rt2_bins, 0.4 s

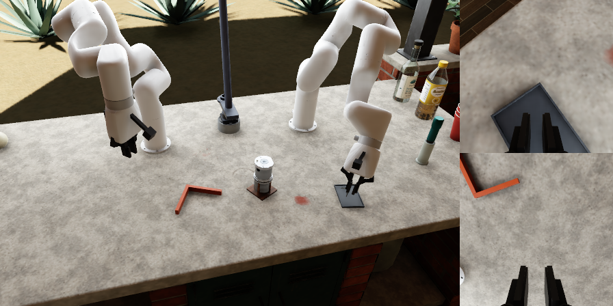R 431 -411 270, 0 0 -100, 72 -69 0, 17. L 536 312 52, 39 -42 -82, -73 -68 0, 12. Camera 1367 -335 930, -77 19 -61, 24 97 0

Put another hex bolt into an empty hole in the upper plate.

0 128 128 128 128 128 128 206 117 139 128 128 128 128 220
